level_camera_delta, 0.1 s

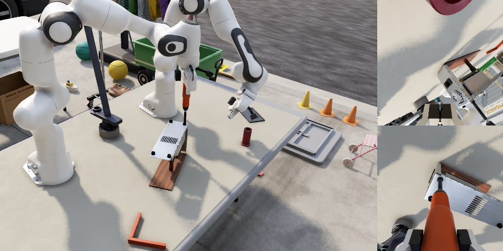R 33 664 1357, 1 100 1, 20 0 -98, 35. L 262 874 1505, -54 67 -52, 12 -55 -83, 2. Camera 1012, 3 53 85, 100 -6 0

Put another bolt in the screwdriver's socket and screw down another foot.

R500504500500500500465 L483489475501490516498
